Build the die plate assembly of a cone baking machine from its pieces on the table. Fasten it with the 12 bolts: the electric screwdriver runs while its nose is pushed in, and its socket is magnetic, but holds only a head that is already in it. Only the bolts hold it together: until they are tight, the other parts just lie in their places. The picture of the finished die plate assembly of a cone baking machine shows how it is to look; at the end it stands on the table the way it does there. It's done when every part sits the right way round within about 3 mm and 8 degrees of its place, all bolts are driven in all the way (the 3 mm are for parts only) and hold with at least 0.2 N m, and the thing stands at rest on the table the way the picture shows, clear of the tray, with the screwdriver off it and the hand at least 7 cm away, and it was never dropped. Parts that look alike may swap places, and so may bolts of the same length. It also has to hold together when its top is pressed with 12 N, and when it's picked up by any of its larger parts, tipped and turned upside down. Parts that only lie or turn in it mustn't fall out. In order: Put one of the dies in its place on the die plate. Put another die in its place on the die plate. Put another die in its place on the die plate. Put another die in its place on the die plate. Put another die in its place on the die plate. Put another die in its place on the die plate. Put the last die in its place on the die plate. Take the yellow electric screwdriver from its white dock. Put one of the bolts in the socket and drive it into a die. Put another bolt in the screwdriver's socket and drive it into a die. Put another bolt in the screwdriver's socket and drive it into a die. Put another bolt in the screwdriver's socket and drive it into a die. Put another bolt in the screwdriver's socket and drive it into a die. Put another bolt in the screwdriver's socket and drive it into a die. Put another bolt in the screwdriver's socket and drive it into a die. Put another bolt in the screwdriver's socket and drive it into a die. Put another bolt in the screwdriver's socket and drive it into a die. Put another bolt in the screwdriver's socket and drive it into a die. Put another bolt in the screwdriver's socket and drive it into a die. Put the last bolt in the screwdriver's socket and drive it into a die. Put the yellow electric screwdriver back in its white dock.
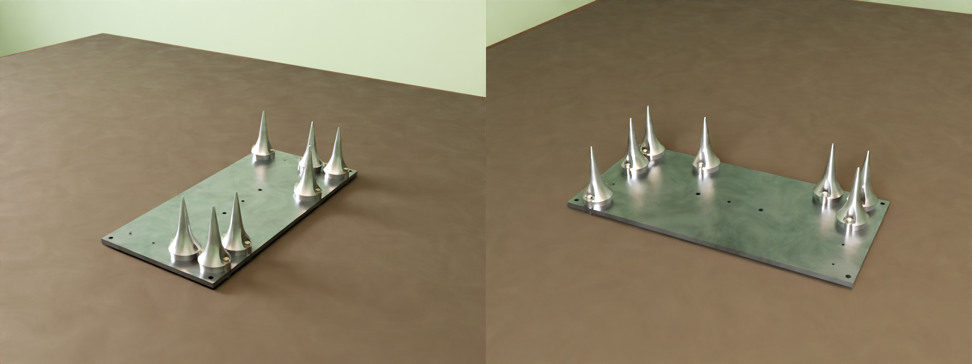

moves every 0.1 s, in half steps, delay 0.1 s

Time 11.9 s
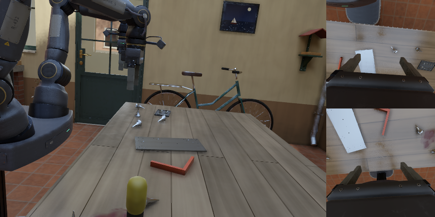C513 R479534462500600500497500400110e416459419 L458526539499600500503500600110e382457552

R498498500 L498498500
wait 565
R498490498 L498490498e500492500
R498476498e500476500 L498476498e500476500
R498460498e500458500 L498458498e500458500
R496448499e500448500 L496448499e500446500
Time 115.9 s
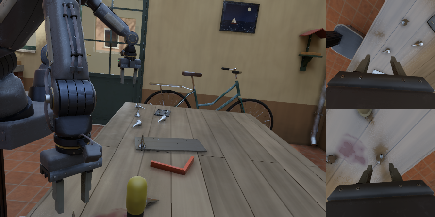C513 R462585364500600500430500428046e439460400 L460547575499600500588501547056e400443557

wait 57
R498504500
R500522502
R501542504
R499560504500500502500
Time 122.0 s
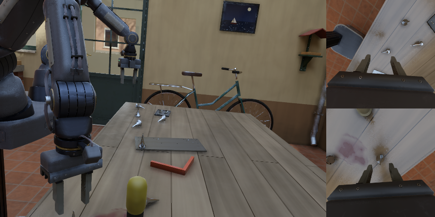C513 R462588365500600500430500429046e441463398 L460547575499600500588501547056e400443557

R496566501
R496556499
R498538498
R500522500
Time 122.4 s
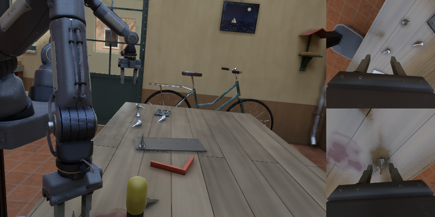C513 R462600365499600500430499429046e446472394 L460547575499600500588501547056e400443557

R500514498
R500508500
R500506500
hold
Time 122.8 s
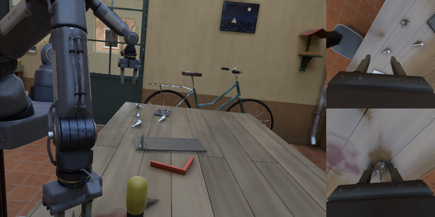C513 R462603365499600500430499428046e447473393 L460547575499600500588501547056e400443557

hold
R498498500500500500460
R498498500500500500460
R498500500500500500460
hold
R498498502500500498460
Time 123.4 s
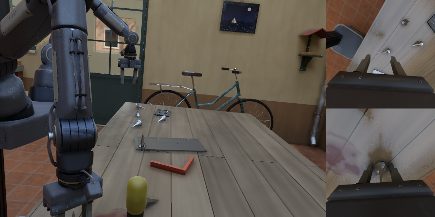C513 R463604365499600500430499428036e447474393 L460547575499600500588501547056e400443557

R498498502500500498490
R498498500498500500490
R498492500500500500490
R498480500500500500500
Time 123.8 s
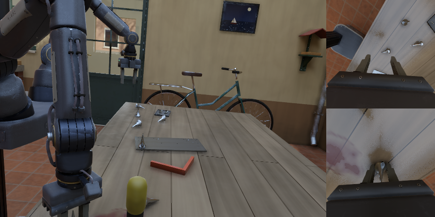C513 R463603365500600499430499428032e447473393 L460547575499600500588501547056e400443557

R498464500
R498448502
R496440501
R496442501
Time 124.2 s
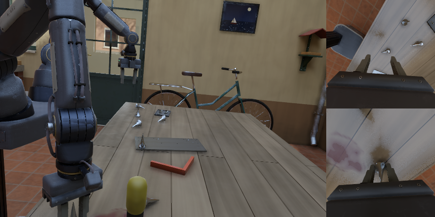C513 R462595365500600499430500428032e443466396 L460547575499600500588501547056e400443557

R496458501
hold
hold
hold
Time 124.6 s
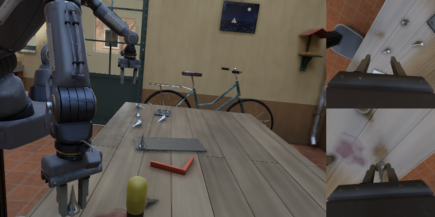C513 R462589365500600500430499429032e440463399 L460547575499600500588501547056e400443557

hold
R498498500
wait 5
B501503500
B502510500
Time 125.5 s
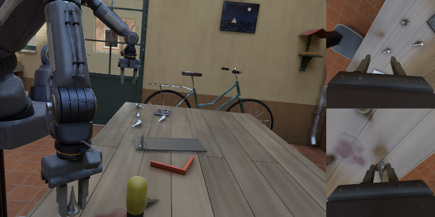C513 R462589365500600500430499429032e441463399 L460547575499600500588501547056e400443557

B505521499
B507532499
B509541499
L497500504 B511550499
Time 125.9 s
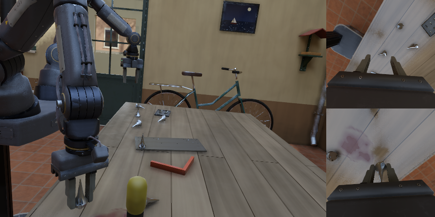C513 R465589377500600500430500429032e443463411 L464547587499600500588501547056e403443569

B513557499
B514563499
B515567499
B515567499
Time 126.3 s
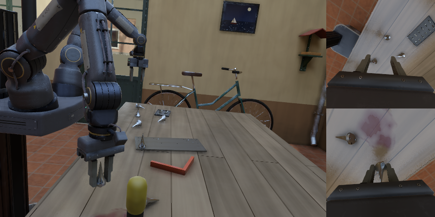C513 R471589402500600500430499429032e450463435 L470547612499600500588501547056e410443594

B516569498
B515567498
B514564499
B513558499
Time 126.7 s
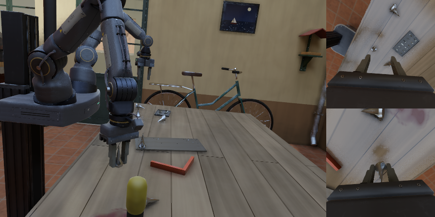C513 R478589429499600499429499429032e457463463 L478548640499600500589501546056e417443621

B512551499
B510543499
B507534499
B505523499
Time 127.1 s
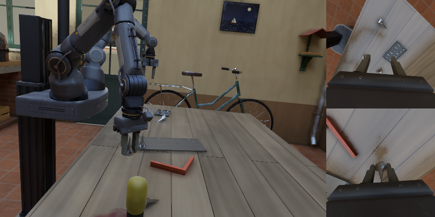C513 R482588447499600499429499429032e461463481 L483548658499600499589501546056e422443639

B503512500
hold
hold
hold
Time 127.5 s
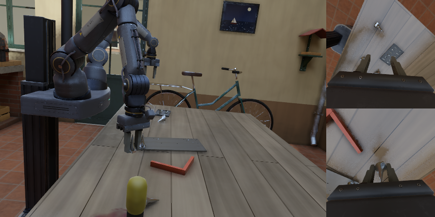C513 R483589450500600500429499429032e462463484 L484547660499600500589501546056e423443642

hold
hold
hold
hold
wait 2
